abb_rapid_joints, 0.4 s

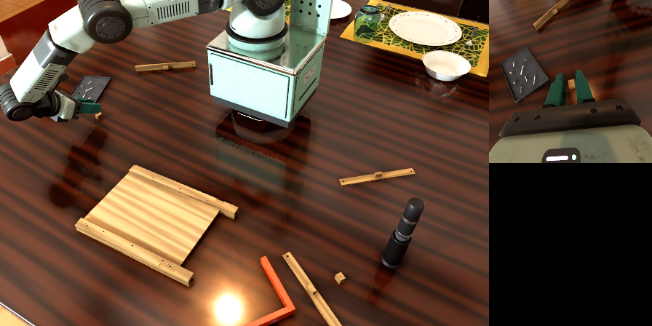R joints 35 85 -15 52 -12 92 -30, 279 -414 52, -82 14 -56, 16 99 1, 23. Camera 919 451 813, -61 -34 -71, -49 87 0
MoveAbsJ [35.3,84.6,-15.5,52.1,-12.4,92.4,-29.5], vmax, fine, tool0;
g_MoveTo 22.8;

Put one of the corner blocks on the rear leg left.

MoveAbsJ [35.4,87.1,-15.5,50.0,-13.0,92.2,-29.9], vmax, fine, tool0;
